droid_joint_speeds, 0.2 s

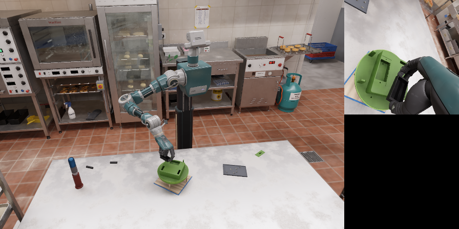R joints -11 69 4 113 70 -57 -17, 452 -356 169, 4 -14 -99, 84 55 -5, 54, tips 15 11 124, 24 80 126, 6 80 125, -10 43 56, -22 42 51. Torso joints 752. Base. Camera 1469 -675 1069, -82 29 -50, 35 94 -2

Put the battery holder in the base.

[0.73, -0.27, -0.76, 0.18, -0.53, -0.25, 0.26, 0.59, 0.000, 0.000, 0.000, 0.000, 0.000, 0.000, 0.000, 0.000, 0.000, 0.000, 0.000, 0.000, 0.000, 0.000, 0.000, 0.001, 0.000, 0.000, 0.00]
